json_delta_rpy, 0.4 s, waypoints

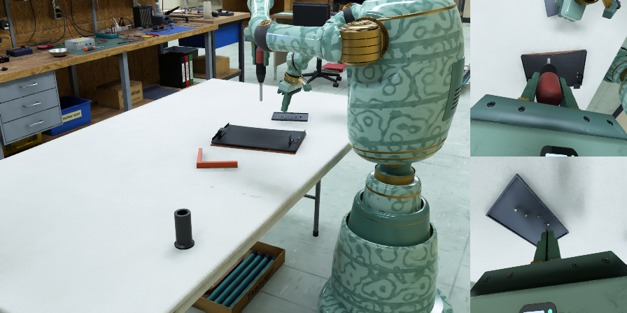R 516 -245 46, 26 -3 -97, 10 99 0, 2. L 533 -68 268, -1 1 -100, -100 9 1, 36. Base. Camera -322 1530 648, 48 -79 -38, -86 -51 -2

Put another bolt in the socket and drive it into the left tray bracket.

{"right": {"position": {"x": -1.7, "y": 22.3, "z": 5.0}, "rotation": {"roll": -12.0, "pitch": -6.0, "yaw": 27.1}, "grip": 0.00}, "left": {"position": {"x": -1.8, "y": -36.0, "z": -4.0}, "rotation": {"roll": -0.2, "pitch": -0.4, "yaw": -0.3}, "grip": 0.24}, "base": {"forward": 0.0, "left": 0.5, "turn_left": 0.0}}
